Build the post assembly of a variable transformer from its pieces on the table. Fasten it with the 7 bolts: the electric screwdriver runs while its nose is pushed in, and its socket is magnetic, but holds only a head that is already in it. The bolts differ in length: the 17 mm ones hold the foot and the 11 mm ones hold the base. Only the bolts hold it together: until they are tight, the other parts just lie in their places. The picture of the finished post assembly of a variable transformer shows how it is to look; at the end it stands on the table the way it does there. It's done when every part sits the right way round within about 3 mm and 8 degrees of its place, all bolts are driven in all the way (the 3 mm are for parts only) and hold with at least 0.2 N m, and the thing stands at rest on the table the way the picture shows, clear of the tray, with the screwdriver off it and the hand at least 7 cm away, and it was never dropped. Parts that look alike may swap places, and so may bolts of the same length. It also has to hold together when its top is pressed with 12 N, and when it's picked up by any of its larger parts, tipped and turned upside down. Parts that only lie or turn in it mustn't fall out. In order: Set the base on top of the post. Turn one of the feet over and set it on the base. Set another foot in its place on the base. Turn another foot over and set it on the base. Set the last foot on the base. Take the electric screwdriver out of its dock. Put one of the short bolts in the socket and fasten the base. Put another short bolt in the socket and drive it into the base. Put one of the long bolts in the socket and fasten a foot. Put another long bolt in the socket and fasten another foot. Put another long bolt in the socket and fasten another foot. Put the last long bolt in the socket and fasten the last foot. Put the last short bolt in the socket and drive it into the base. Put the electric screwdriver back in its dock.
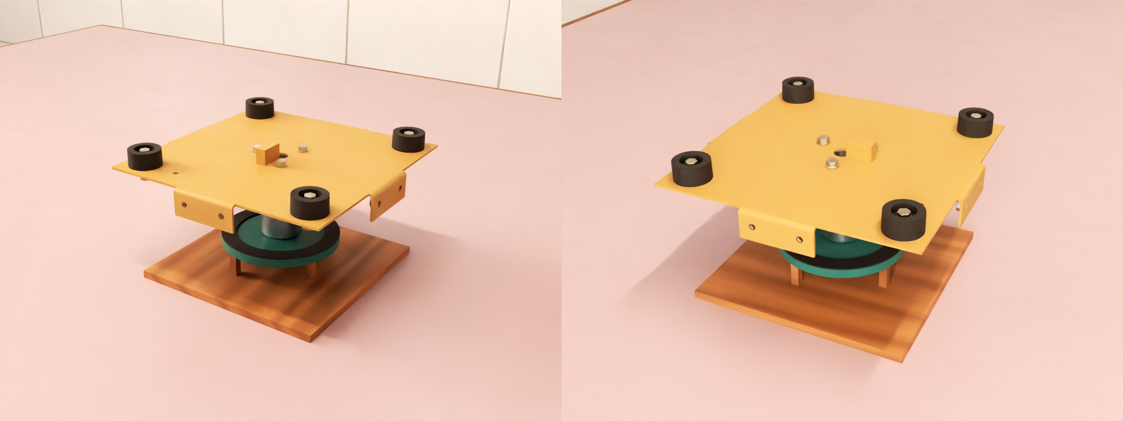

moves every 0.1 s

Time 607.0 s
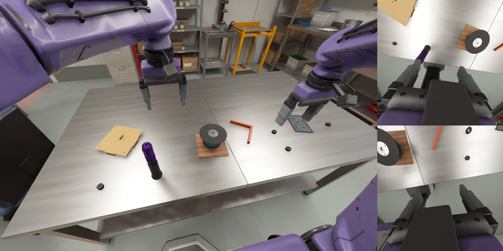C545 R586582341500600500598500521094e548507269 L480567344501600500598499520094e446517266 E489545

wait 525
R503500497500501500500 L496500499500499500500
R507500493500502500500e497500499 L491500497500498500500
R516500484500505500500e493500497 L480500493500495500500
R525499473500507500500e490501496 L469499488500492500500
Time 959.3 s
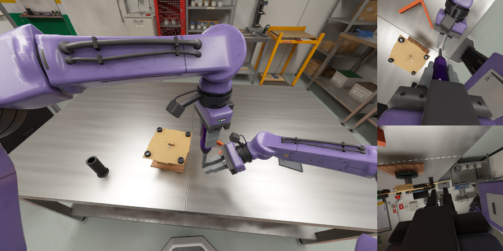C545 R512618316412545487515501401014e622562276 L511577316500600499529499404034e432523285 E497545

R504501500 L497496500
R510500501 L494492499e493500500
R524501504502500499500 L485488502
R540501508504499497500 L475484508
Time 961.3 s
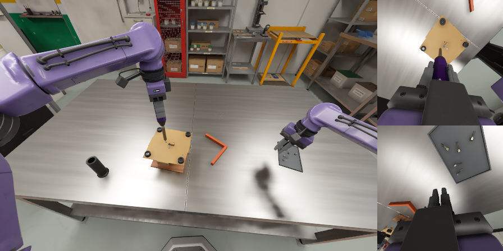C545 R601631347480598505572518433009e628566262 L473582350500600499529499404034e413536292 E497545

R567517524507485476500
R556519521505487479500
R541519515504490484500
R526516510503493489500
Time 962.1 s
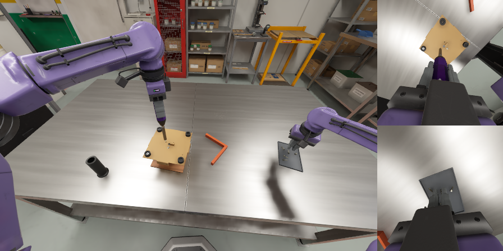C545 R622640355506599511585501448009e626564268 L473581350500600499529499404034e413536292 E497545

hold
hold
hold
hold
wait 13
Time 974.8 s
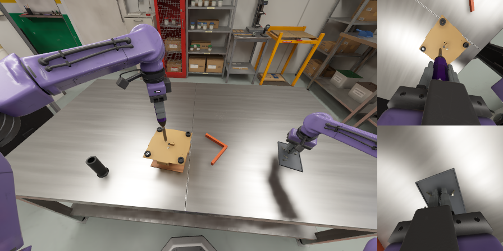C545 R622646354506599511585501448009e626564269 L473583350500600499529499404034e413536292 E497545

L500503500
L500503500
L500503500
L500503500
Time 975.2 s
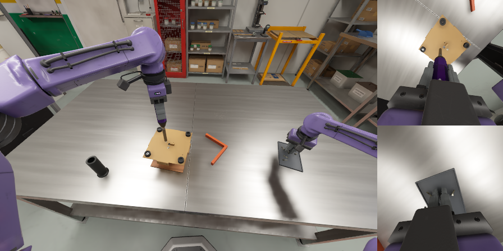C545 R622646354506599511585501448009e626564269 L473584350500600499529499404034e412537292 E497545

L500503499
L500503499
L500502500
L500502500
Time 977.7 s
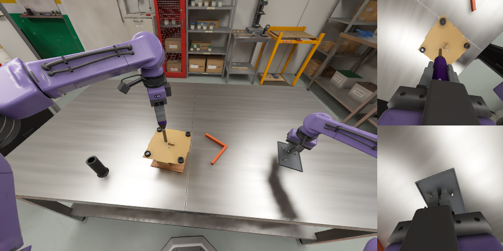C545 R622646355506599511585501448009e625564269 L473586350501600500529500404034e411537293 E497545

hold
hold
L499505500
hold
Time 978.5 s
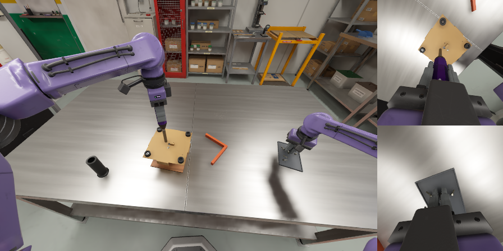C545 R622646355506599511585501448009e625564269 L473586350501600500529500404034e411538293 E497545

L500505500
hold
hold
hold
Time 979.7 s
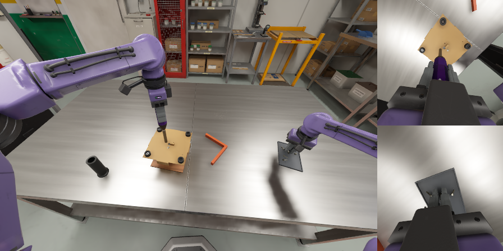C545 R622646355506599511585501448009e625564269 L473587351500600499530499405034e412538293 E497545

hold
hold
hold
hold
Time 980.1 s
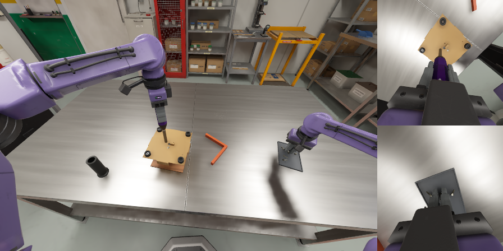C545 R622646355506599511585501448009e625564269 L473587351500600500529499404034e412538293 E497545

hold
hold
hold
hold
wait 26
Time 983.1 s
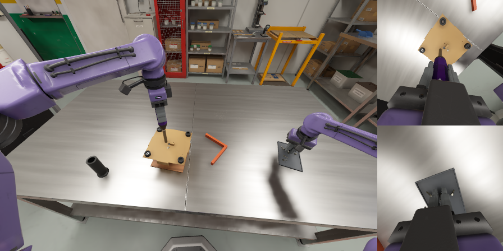C545 R622646355506599511585501448009e625564269 L473587351500600500529499404034e412538293 E497545

R500500500500500500491
hold
L499504501
R500496501 L499501501
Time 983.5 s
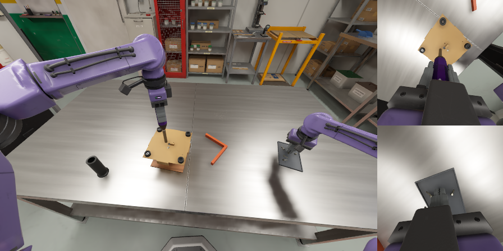C545 R622646355506599511585501448003e626564269 L473587351500600500529499404034e412538293 E497545

R499490501 L500496501
R492484499499502503500 L500490501
R481478494498504507500 L500485500
R466476488497508514500 L505477494501495500500
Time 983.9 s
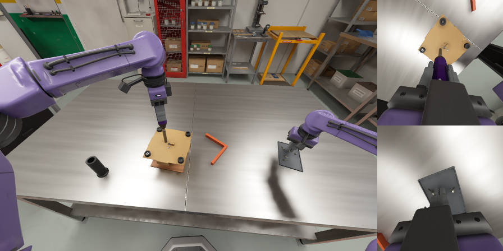C545 R620642354504599511585503447003e626564267 L473586350500600498529498404034e412537292 E497545

R451475482495511520500 L513468486501487500500
R439477477494514524500 L526466475501476500500e516475486
R432480474492515527500 L536467467500466500500
R428483473490515528500e506512487 L544471461500458500500
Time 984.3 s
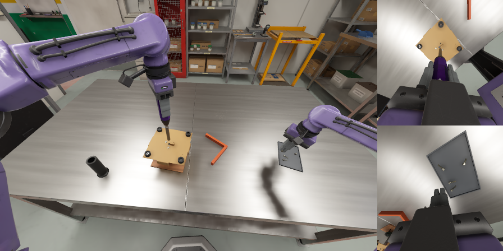C545 R604635348483598507575517436003e628565263 L479576345500600500548499412034e417530289 E497545

R426485472489515528500 L549475457500454500500
R424486473488515528500 L552480454500451500500
R423486473487515528500 L552484452500450500500e539469468
R424485474486514527500 L551489453500450500500
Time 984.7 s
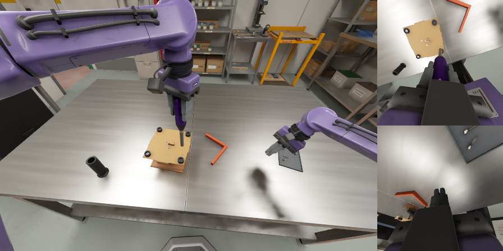C545 R582630340456590500557528423003e629568260 L494570332500600500584500446034e428519280 E497545

R425484474484513527500 L549494455500452500500
R427484475484512527500 L543501461500458499500
R427485474483512526500 L535507468500465499500
R428486474483511526500 L524511477500475499500e518494486
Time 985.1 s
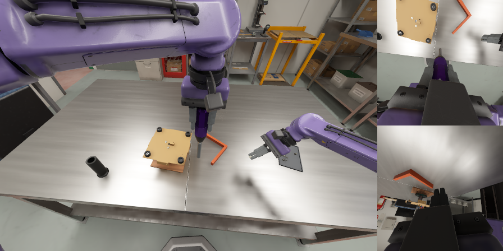C545 R559625332433574494538527412003e629569260 L508569320500600500600500490034e439513270 E497545

R427488474482511525500 L514512486500485500500
R427488474481510525500 L506509493
R428489474481509524500 L502506497500497500500
R430489475482507522500
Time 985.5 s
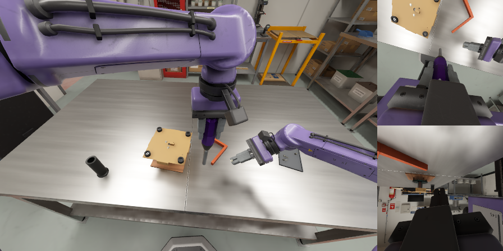C545 R537622324416553489523517404003e628568264 L512572316500600500600500503034e442512269 E497545

R433490478483506520500
R440491482485505517500
R449494485488504514500
R461496489492503510500
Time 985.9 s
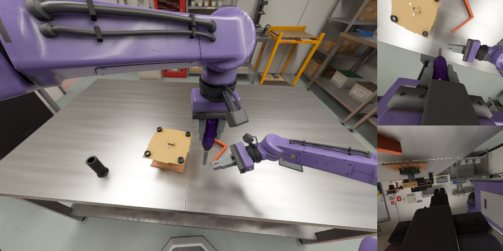C545 R518619318407534486516504401003e624566272 L512573316501600500600499504034e442512268 E497545

R473498492495502506500
R483499495
hold
hold
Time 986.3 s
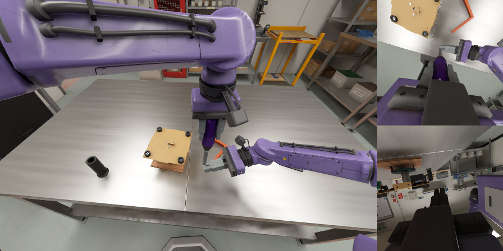C545 R511618316405529486514501401003e622566277 L512573316501600500600499504034e442512269 E497545

hold
hold
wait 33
L499501500
L498503500
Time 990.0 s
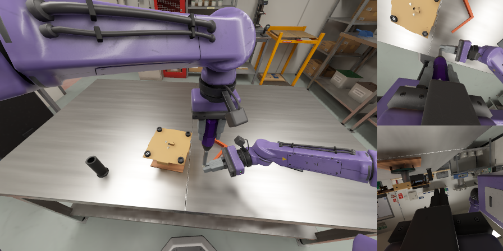C545 R511618316405529487514501401003e622566277 L511573316501600500600499504034e442512269 E497545

L498505500
L498505500
L499505500
L500505499
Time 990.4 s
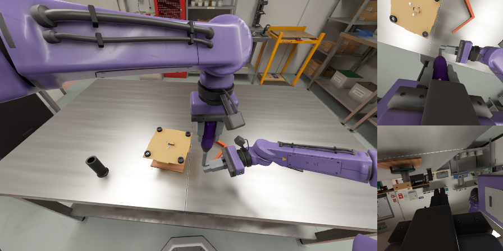C545 R511618316405529487514501401003e622566277 L511575317501600500600499504034e441512269 E497545

L500504499
L500503499
L500502500500506500500
L500500500500514500500
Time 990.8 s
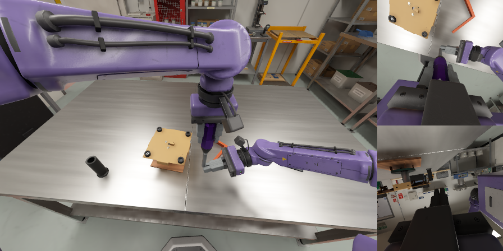C545 R511618316405529487514501401003e622566277 L511576317501600500600499501034e441512269 E497545

R500499500 L500500500500521500500
L500500500500524500500
L499500500500526500500
R500499500500500501500 L499500500500526500500e490507514
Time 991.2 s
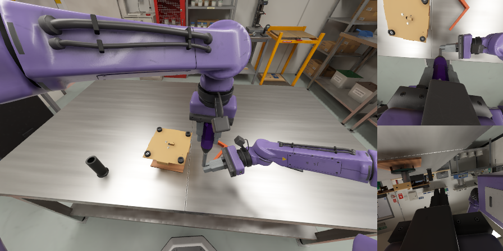C545 R511618316405529487514501401003e622566277 L511576317501600500597499476034e439514272 E497545

L499500499500526500500
L499500499499526500500
L500500499499526500500
L500500499499526500500
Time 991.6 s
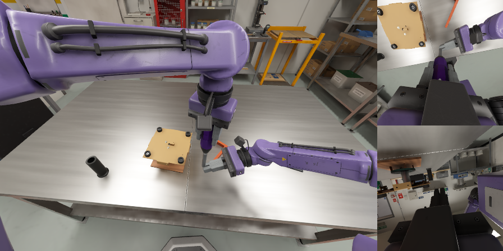C545 R511618316405528487514501401003e622566277 L511576316501600500587499450034e437516276 E497545

L500500500500526500500
L499500500500526500500
L499500500500526500500
L499500500500526500500e494510513
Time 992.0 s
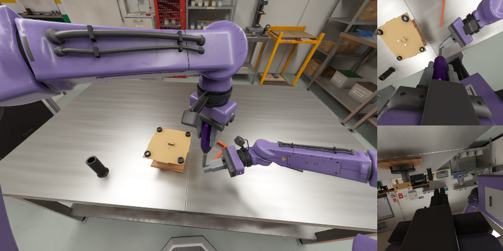C545 R511618316405528487514501401003e622566277 L511576316501600500570499428034e435518279 E497545

R500499499 L499500499500526501500
L499500500500526501500
L499500500500526501500
L499500500500526501500
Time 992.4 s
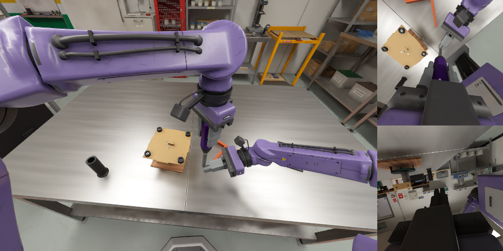C545 R511618316405528487514501401003e622566277 L511576316501600499547499412034e433521283 E497545

L499501499500521500500
L499501499500515501500
L499501499500510501500
L499501500500506501500
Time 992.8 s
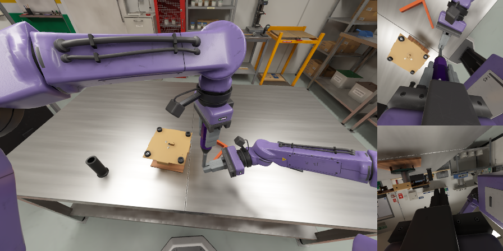C545 R511618316405528487514501401003e622566277 L511576316501600499531499405034e432523284 E497545

L499501500
hold
L499501499500501501500
L499501499
hold
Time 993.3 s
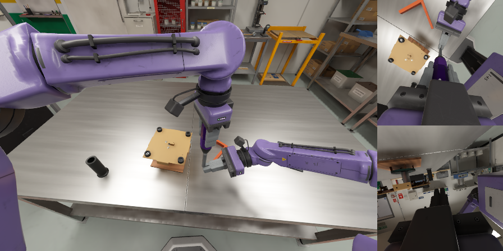C545 R511618316405528487514501401003e622566277 L511576316501600499529499404034e432523285 E497545

hold
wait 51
L499498500500499501500
L500495500500498501500
L500493500500490501500e503497497
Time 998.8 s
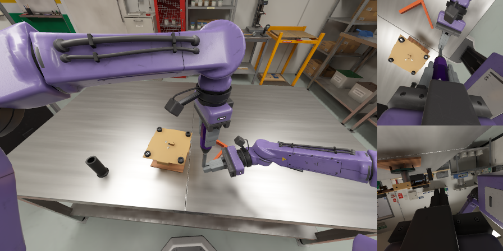C545 R511618316405528487514501401003e622566277 L511576316501600499530499405034e432523285 E497545

L500493500500480501500
L501494499500466500500
L501494500500455500500
L500494499500448500500e511482477
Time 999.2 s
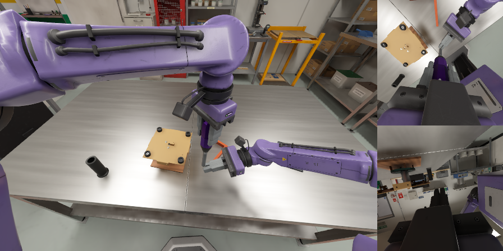C545 R511618316405528487514501401003e622566277 L511575316500600499561499421034e434520281 E497545

Re501503500 L500493500501444500500
L500493500501445500500e512484476
L500494499501447500500
L500495499500453500500
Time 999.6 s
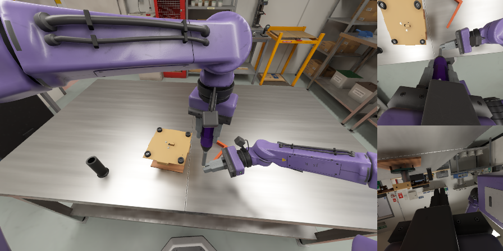C545 R511618316405528487514501401003e623568276 L511573316501600500595499468034e438515274 E497545

L500495500500460500500
L500496500500470500500
L500497500500479500500
L500498500500488500500
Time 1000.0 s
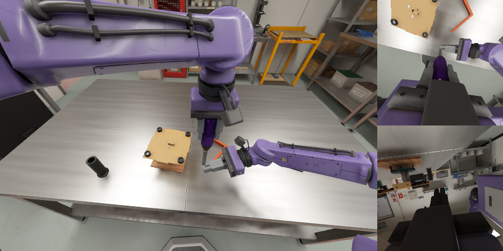C545 R511618316405528487514501401003e623568276 L511572317500600500600500500034e441512269 E497545

hold
hold
L500498500500499500500
hold
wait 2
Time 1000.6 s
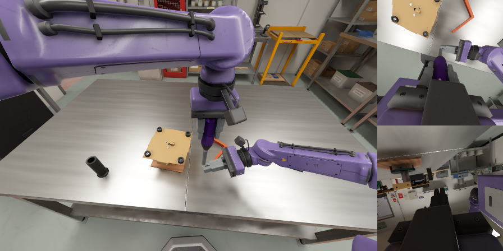C545 R511618316405528487514501401003e623568276 L511572317500600500600500503034e442512268 E497545

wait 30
L500500499
L500502499
L500505499
L500506499
L500507499
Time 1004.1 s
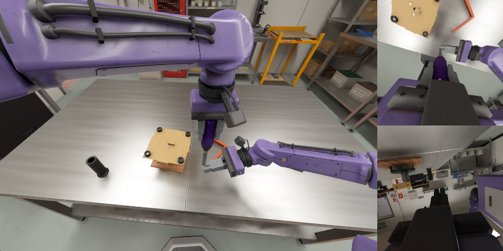C545 R511618316405528487514501401003e623568276 L511574317500600500600500503034e442512268 E497545

L500506499
L500506499
L500504500
L500503500500501500500
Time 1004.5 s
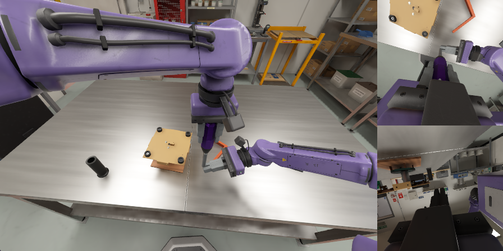C545 R511618316405528487514501401003e623568276 L511576316500600500600500503034e442512268 E497545

L500501500500508500500
L500500500500516500500e493504509
L500500500500522499500
L500500500500525499500
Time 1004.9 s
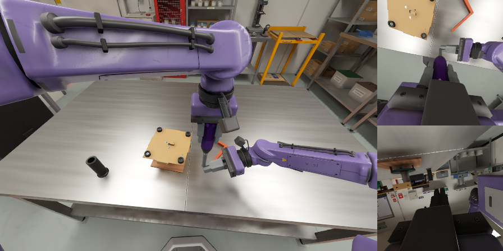C545 R511618316405528487514501401003e623568276 L511576317500600500600500491034e441513270 E497545

L500501500500526500500
L499501500500526500500
L499500500500526500500
L499500500500526500500e491508513
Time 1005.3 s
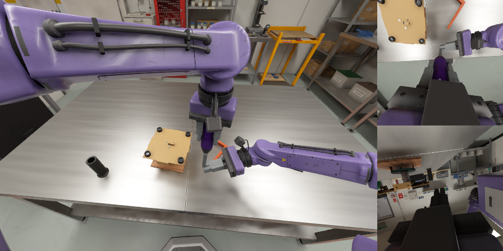C545 R511619316405528487514501401003e623568276 L511576316501600499593499464034e438515274 E497545

L499500500500526500500
L499499500500526500500
L499498500500526500500
L499499499500526500500
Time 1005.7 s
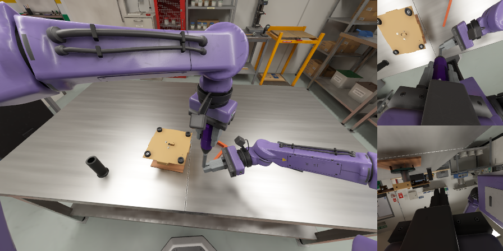C545 R511618316405528487514501401003e623568276 L511577316501600499580499440034e436517278 E497545

L499499499501526500500
L499499500500526500500
L500498500500526501500e495510512
L500498501500526501500
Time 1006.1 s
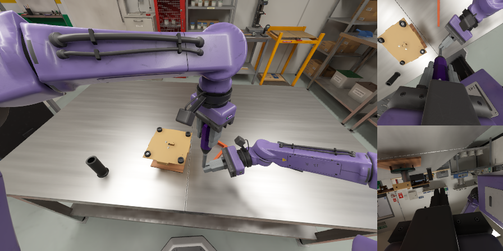C545 R511618316405528487514501401003e623568276 L511577316501600499560499420034e434520281 E497545

L500498500500526501500
L500498500500524500500
L499499499500519500500
L499499499500514500500
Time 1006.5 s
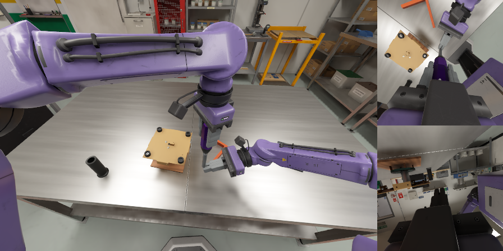C545 R511618316405528487514501401002e623568276 L512577316501600499537499407034e433522284 E497545

L499500499500509500500
L500501500
L500500499
hold
